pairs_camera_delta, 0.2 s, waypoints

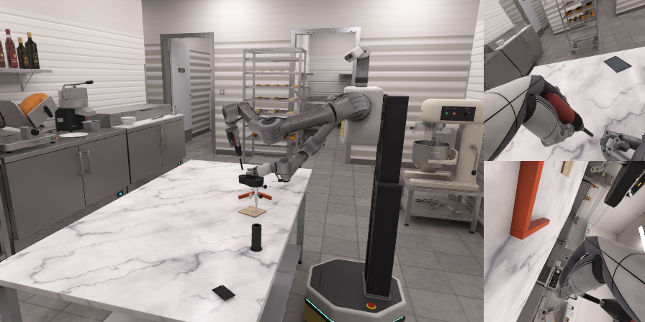R 25 82 1961, -83 12 55, -53 16 -83, 0, tips 19 45 122, 20 56 123, 7 48 69, -11 46 61. L -27 -95 1931, 22 95 24, 24 19 -95, 28, tips 16 -32 133, 25 -77 135, 7 -76 135, -11 -72 131. Base. Camera 1424, 0 -97 -24

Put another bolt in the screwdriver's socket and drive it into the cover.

R: position x=+0 y=+0 z=+0 thumb thumb_x=+0 thumb_y=+3 thumb_z=-2 index index_x=+0 index_y=-4 index_z=-2 middle middle_x=+0 middle_y=-1 middle_z=+1 ring ring_x=+0 ring_y=+0 ring_z=+1 | L: position x=+26 y=-6 z=-10 rotation rx=+1.0 ry=-1.3 rz=+5.1 grip=-15 thumb thumb_x=-1 thumb_y=-38 thumb_z=-17 index index_x=-3 index_y=+29 index_z=-10 middle middle_x=+0 middle_y=+12 middle_z=-4 | base forward=+0 left=+0 turn_left=+0.0
